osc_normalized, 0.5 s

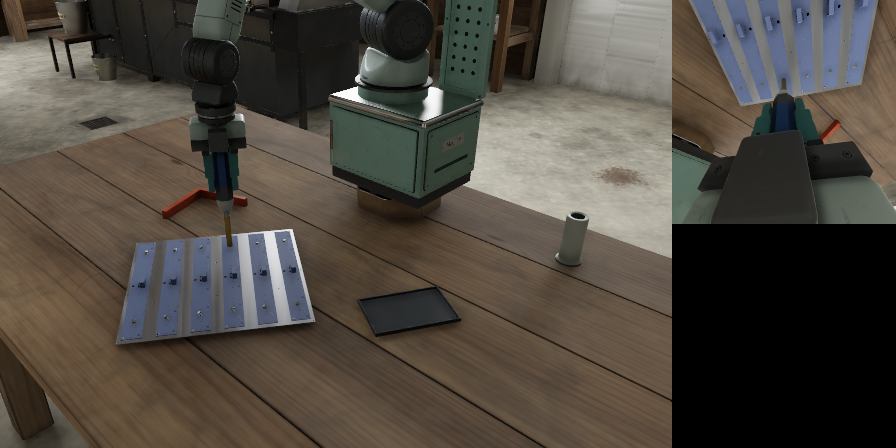R 405 -95 146, 0 1 -100, 81 -59 0, 31. Camera 975 748 609, -63 -61 -48, -70 72 0

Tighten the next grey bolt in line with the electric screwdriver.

[0.000, 0.000, 0.000, 0.000, 0.000, 0.000, 1.00]
